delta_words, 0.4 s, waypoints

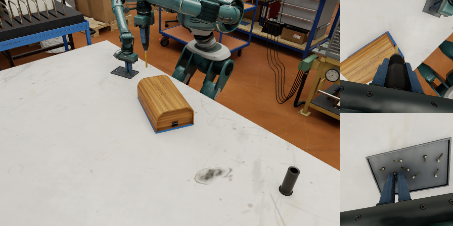R -234 811 1493, 1 100 0, -88 1 47, 7. L -110 517 1274, 0 100 -1, 40 0 91, 31. Base. Camera 1586, 1 60 80, 100 -1 0

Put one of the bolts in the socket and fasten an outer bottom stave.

R right 0 tipaway 0 close 3 L up 1 close 31 B500500500
